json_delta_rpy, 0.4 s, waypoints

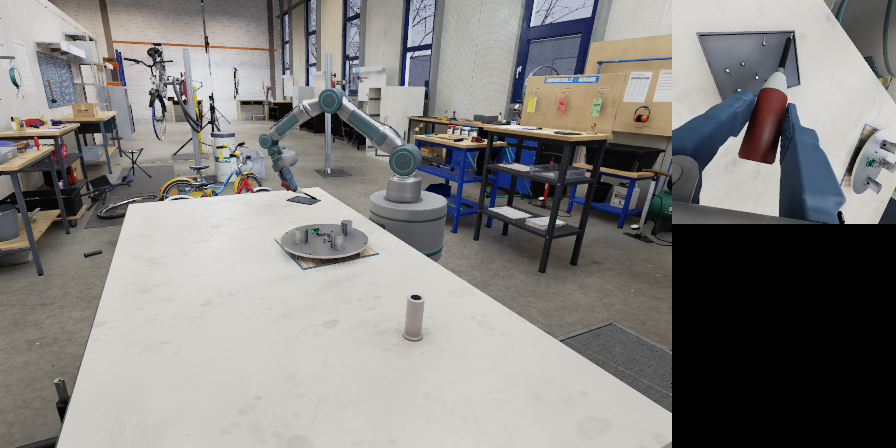R 428 -359 86, -36 36 -86, -13 89 43, 37. Base. Camera 941 1381 530, -37 -87 -33, -92 39 1

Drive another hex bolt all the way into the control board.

{"arm": {"position": {"x": -7.5, "y": 1.2, "z": -3.0}, "rotation": {"roll": -0.1, "pitch": 0.0, "yaw": 0.0}, "grip": 0.31}, "base": {"forward": 0.0, "left": -0.1, "turn_left": 0.0}}
